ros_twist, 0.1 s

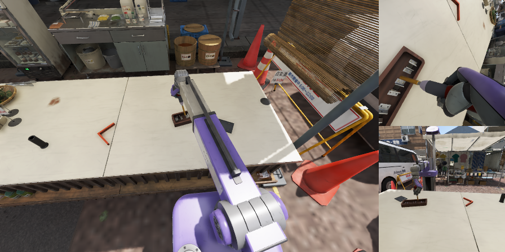R 818 155 927, 33 -45 -83, 17 89 -42, 2, tips 13 43 118, 21 63 123, 4 56 121, -12 57 120, -27 58 108. Base. Head -5 54. Camera 30 165 1653, 58 -5 -81, -9 -100 0

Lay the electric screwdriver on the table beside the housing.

twist: {linear: {x: 0.000, y: 0.030, z: 0.053}, angular: {x: 0.13, y: 0.12, z: -0.17}}
gripper: {position: 0.000}
thumb: {thumb_x: 0.000, thumb_y: 0.000, thumb_z: 0.000}
index: {index_x: 0.000, index_y: 0.000, index_z: 0.000}
middle: {middle_x: 0.000, middle_y: 0.000, middle_z: 0.000}
ring: {ring_x: 0.000, ring_y: 0.000, ring_z: 0.000}
little: {little_x: 0.000, little_y: 0.000, little_z: 0.000}
cmd_vel: {linear: {x: 0.000, y: 0.000}, angular: {z: 0.00}}
head: {pan: 0.00, tilt: 0.00}
